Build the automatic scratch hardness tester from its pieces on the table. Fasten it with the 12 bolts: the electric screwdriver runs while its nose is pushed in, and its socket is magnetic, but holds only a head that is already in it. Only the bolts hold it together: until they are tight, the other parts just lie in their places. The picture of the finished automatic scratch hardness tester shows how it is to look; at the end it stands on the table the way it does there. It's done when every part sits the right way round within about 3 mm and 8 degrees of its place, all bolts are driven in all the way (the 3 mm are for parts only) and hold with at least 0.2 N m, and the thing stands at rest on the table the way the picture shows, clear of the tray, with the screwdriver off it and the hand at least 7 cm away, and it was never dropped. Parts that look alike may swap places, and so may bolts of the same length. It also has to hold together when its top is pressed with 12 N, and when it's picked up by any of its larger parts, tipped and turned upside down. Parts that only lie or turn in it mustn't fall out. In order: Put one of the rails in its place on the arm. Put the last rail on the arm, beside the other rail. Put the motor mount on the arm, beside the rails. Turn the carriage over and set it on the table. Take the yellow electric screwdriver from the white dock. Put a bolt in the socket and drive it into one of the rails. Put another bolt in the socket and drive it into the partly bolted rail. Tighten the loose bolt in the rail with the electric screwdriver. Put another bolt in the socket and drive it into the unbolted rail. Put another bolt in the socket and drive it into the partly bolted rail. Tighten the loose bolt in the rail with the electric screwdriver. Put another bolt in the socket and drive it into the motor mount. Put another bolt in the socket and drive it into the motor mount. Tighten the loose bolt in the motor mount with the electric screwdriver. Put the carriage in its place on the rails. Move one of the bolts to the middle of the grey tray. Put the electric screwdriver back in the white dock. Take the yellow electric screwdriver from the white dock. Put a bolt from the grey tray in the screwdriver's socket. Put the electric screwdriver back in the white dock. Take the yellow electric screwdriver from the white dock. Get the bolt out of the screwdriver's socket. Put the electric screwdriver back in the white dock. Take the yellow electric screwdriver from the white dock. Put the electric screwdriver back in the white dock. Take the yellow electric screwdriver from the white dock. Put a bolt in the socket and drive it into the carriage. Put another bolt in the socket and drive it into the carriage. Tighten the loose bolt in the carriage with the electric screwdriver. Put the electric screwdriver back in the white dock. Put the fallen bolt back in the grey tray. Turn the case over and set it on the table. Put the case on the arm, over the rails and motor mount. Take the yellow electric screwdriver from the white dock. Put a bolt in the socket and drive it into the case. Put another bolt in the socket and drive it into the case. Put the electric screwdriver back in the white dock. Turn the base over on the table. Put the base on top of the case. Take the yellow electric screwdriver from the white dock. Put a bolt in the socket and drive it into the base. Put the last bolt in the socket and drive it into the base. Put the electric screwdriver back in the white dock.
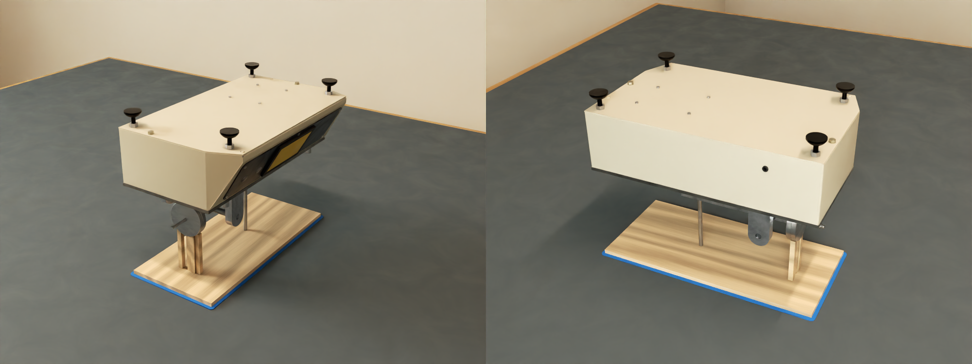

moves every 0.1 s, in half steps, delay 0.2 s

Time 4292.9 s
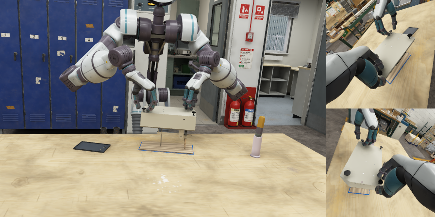C514 R479574575499600509594504466032t521532653i534584655m509584654e377558647 L537575602499600509550493586033t522469653i533415655m509416654e615568699

R500462498 L500462500
R500464500 L500466498
R500474502 L500476500
L500488502
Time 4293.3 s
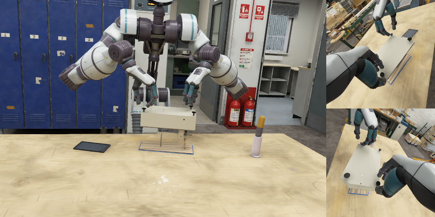C514 R479568575499600509594504466032t521532653i534584655m509584654e378556645 L537569603499600509550493586033t522469653i533415655m509415654e616566696

hold
hold
L500500498
hold
